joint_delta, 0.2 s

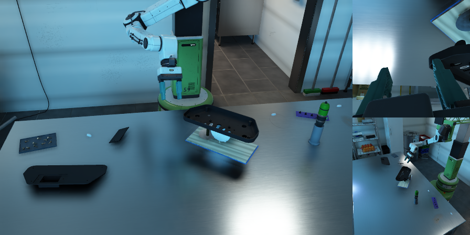R joints 105 63 -100 121 -129 62 6, 718 -198 182, 59 0 -81, -19 97 -13, 60. Torso joints 494. Base. Camera 1875 -340 844, -83 12 -55, 14 99 0

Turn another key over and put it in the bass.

R623460453539395474560500
